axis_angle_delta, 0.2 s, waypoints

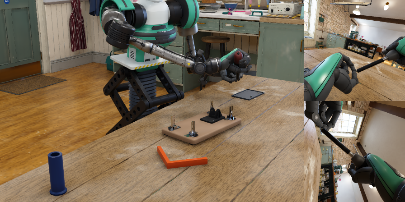R 643 31 214, 83 48 -28, -25 77 59, 0, tips 35 63 103, 20 36 70, 5 35 70, -9 30 66, -21 29 65. L 522 94 125, 86 -23 -46, -42 -82 -38, 0, tips 18 -41 106, 19 -54 107, 7 -45 65, -11 -43 58, -22 -41 53. Base. Camera 1612 -1289 594, -73 60 -31, 64 77 -1

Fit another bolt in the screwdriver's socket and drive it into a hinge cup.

right position: 0.0 0.0 0.1; rotation: -0.40 0.85 -0.34 0.2; thumb: -0.1 0.2 -0.1; index: 0.0 0.7 -1.4; middle: 0.1 0.8 -1.3; ring: -0.1 0.9 -1.7; little: 0.0 1.1 -1.7
left position: 0.1 0.0 0.1; rotation: -0.27 0.50 -0.82 13.6; thumb: 0.1 -0.2 -0.1; index: 0.0 0.2 -0.1; middle: 0.0 0.0 0.0; ring: 0.0 0.0 0.0; little: 0.0 0.0 0.0
base: 0.0 0.0 0.0
